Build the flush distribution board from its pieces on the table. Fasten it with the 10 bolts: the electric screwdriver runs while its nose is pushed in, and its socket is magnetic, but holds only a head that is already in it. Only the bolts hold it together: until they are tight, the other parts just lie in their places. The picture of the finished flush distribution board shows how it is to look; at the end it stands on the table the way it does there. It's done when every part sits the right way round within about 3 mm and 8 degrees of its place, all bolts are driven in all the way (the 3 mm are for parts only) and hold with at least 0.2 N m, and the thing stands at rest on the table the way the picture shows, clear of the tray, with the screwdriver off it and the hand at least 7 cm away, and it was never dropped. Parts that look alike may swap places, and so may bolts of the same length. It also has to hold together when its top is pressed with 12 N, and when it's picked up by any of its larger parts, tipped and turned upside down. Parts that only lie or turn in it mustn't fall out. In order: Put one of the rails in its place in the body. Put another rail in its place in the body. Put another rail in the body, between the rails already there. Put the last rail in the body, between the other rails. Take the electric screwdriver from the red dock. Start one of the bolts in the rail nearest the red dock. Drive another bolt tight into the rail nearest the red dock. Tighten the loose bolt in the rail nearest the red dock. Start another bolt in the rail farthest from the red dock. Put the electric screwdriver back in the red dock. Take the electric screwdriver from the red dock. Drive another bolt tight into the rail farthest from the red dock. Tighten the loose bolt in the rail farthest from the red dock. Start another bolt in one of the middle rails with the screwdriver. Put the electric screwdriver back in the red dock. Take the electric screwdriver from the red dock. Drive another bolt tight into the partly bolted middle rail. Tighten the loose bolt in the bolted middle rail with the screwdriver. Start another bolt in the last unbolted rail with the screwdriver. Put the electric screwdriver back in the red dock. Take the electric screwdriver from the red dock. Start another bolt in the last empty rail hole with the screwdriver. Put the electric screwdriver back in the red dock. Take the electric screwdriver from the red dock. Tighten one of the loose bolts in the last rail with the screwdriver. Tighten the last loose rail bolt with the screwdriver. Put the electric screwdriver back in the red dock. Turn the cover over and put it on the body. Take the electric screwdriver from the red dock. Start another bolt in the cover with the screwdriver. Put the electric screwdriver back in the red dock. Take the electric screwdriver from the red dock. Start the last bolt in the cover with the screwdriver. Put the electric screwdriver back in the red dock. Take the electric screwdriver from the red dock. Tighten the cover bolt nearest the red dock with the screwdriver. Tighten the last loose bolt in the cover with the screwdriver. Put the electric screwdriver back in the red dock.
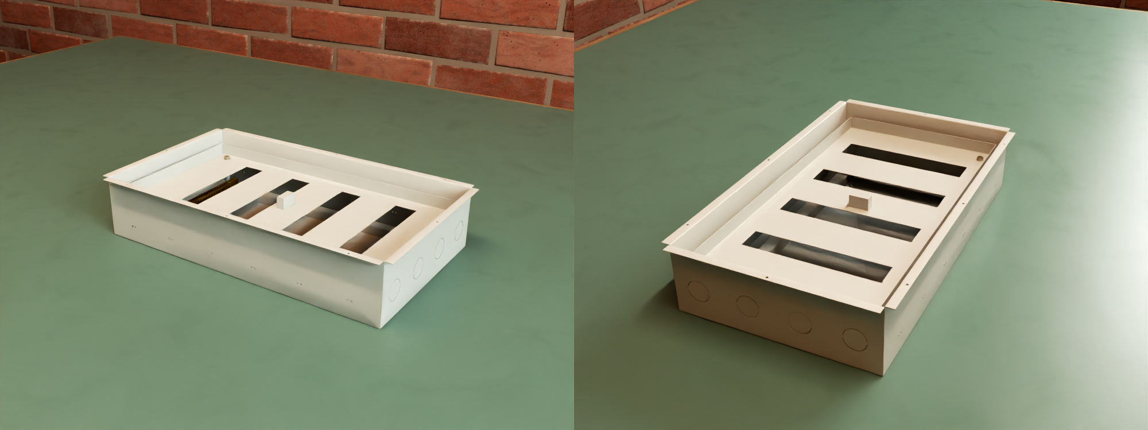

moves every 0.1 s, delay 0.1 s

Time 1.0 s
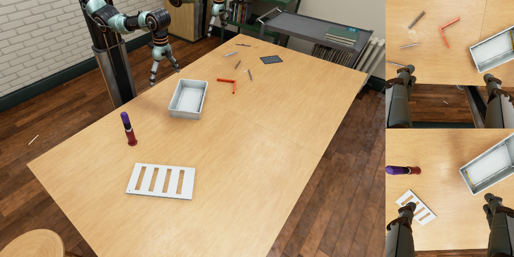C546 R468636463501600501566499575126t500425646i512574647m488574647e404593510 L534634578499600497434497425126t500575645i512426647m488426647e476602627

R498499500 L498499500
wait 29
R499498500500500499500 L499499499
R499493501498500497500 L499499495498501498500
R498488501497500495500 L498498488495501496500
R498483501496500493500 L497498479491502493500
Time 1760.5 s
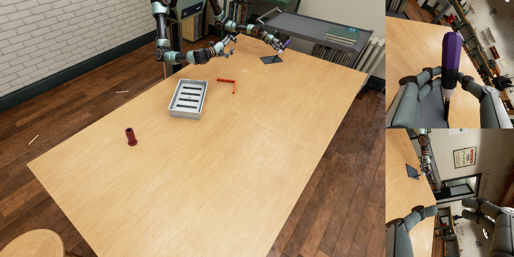C546 R560650564587495548503401485040t500471629i512528631m488528631e452675587 L666697649575533443483426435024t500520645i512479646m488479646e559682731

L487498497
L486498497
L486498498
L488498498
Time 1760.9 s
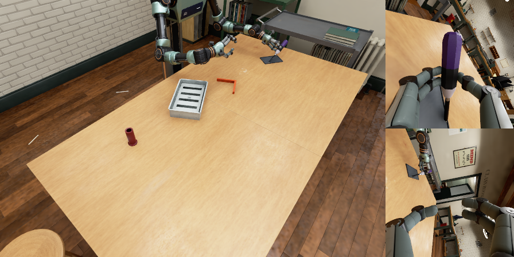C546 R560650564587495548503401485040t500471629i512528631m488528631e452675587 L660697647575533443483426435024t500520645i512479646m488479646e555683731

L489498498
L491499499
L493499499
hold
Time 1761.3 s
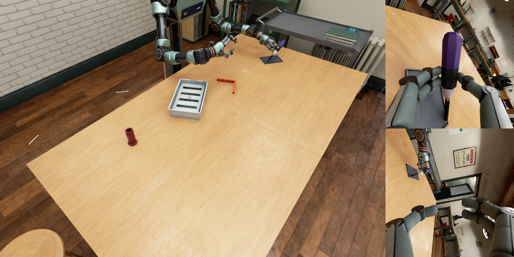C546 R560650564587495548503401485040t500471629i512528631m488528631e452675587 L655697646575533443483426435024t500520645i512479646m488479646e551685731

L498498501
hold
hold
hold
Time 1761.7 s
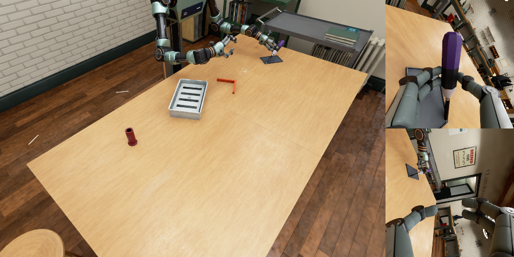C546 R560650564587495548503401485040t500471629i512528631m488528631e452675587 L655697646575533443483426435024t500520645i512479646m488479646e551685731

hold
hold
hold
hold
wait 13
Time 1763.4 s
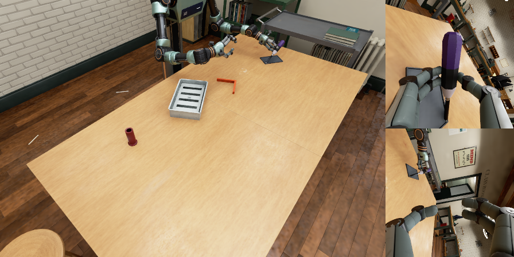C546 R560650564587495548503401485040t500471629i512528631m488528631e452675587 L655697646575533443483426435024t500520645i512479646m488479646e551685731

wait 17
L499498500
hold
L498498500
hold
L499498500
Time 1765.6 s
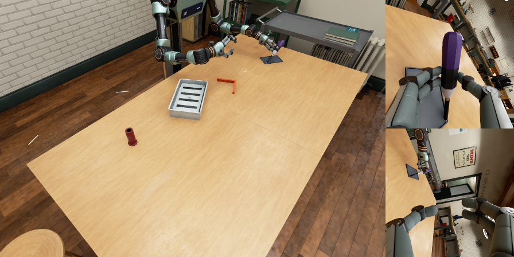C546 R560650564587495548503401485040t500471629i512528631m488528631e452675587 L655697646575533443483426435024t500520645i512479646m488479646e551685731

L499498500
hold
hold
hold
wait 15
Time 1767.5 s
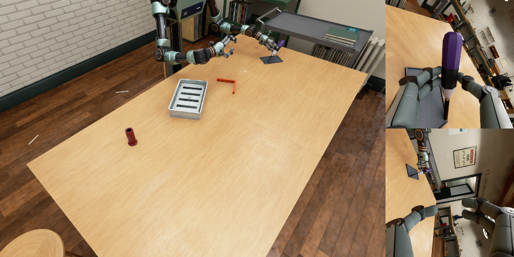C546 R560650564587495548503401485040t500471629i512528631m488528631e452675587 L655697646575533443483426435024t500520645i512479646m488479646e551685731

hold
hold
hold
hold
hold
hold
Lm500519493
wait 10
L499499501499500501500
L500500502498500502500
L501501502497500504500
L502502502497499505500
L502503503499497507500
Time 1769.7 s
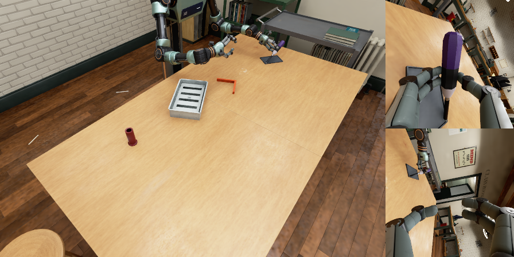C546 R560650564587495548503401485040t500471629i512528631m488528631e452675587 L655698646574534442486424437024t500520645i512479646m488479646e552685731

L502503502501495510500
L502501501504494511500
L501500500507493511500
L500498499509492510500
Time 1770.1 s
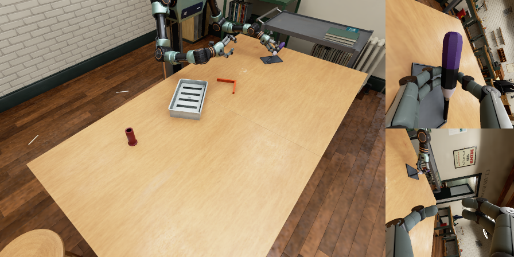C546 R560650564587495548503401485040t500471629i512528631m488528631e452675587 L657700647573545448500424435024t500520645i512479646m488479646e554684729

L499497499510492509500
L499497499510493509500
L499497498510493509500
L499497498510493509500
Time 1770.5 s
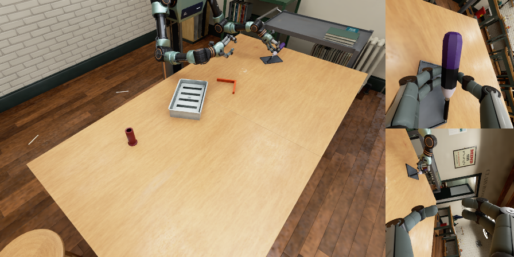C546 R560650564587495548503401485040t500471629i512528631m488528631e452675587 L657700647570561463518435426024t500520646i512479646m488479646e558683718

L499496499510492508500
L500496499511492508500
L500497498510493508500
L500497498510493508500
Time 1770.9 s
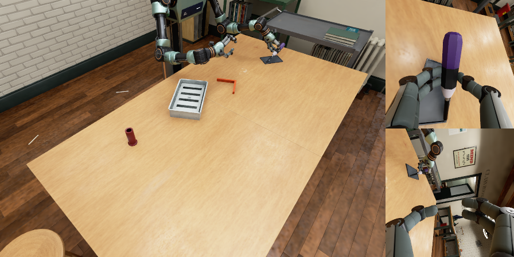C546 R560650564587495548503401485040t500471629i512528631m488528631e452675587 L657700646564574482534451420024t500520646i512479646m488479646e561679705

L500497499510493508500
L500496498510493508500
L500497499510492508500
L500497498510492508500
